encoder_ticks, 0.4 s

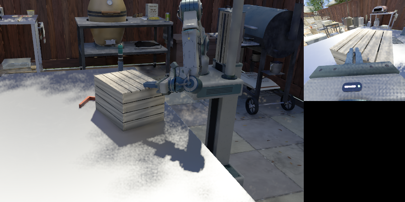R joints -54 50 11 102 -76 97 -25, 454 296 210, 70 -70 -16, -71 -71 1, 6. Torso joints 528. Base. Camera 855 1555 662, -30 -88 -37, -95 31 2
1437,2617,2173,3210,1181,3147,1759,6,528,0,0,2048

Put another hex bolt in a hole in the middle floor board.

1436,2621,2174,3199,1183,3148,1752,0,527,0,0,2048
